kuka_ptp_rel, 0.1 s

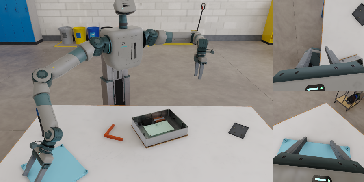R joints 52 72 -89 70 -137 56 107, 491 -846 23, 9 -62 -78, -99 -16 1, 106. L joints 61 79 -58 126 88 -96 110, 435 441 259, 0 0 -100, 91 -42 0, 60. Torso joints 768. Base. Camera 1389 -799 896, -73 50 -46, 57 82 -1

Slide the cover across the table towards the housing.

R: PTP_REL {A1 -0.20, A2 0.20, A3 0.14, A4 2.00, A5 -0.80, A6 1.30, A7 1.46}
